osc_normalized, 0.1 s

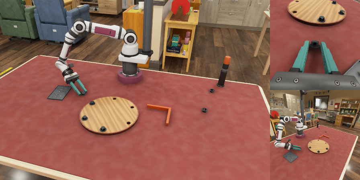R 275 -219 17, 44 77 -45, 87 -50 0, 32. Camera 1225 368 724, -81 -22 -54, -27 96 1

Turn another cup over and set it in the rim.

[0.003, -0.005, -0.009, 0.000, 0.000, 0.000, 0.25]
